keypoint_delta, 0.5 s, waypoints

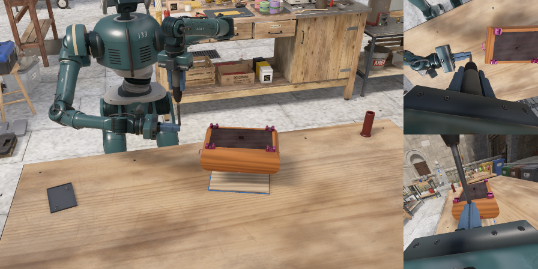R -111 758 1277, 100 9 1, 1 0 -100, 2. L -101 590 1276, 0 100 0, 93 0 -37, 32. Base. Camera 994, -1 53 85, 100 3 0

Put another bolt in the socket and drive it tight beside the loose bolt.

R496500499500498508500498493 L500499500470500512530500488 B500500500
